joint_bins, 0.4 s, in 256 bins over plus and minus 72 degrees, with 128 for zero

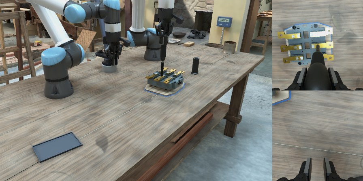R joints 21 -29 137 108 90 12, 262 -201 171, 1 0 -100, 15 -99 0, 20. L joints 36 11 88 99 90 36, 443 -24 279, 0 0 -100, 0 -100 0, 35. Camera 1072 -979 520, -59 69 -42, 76 65 1

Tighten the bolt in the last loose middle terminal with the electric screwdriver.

128 128 128 128 128 128 59 128 128 128 128 128 128 0
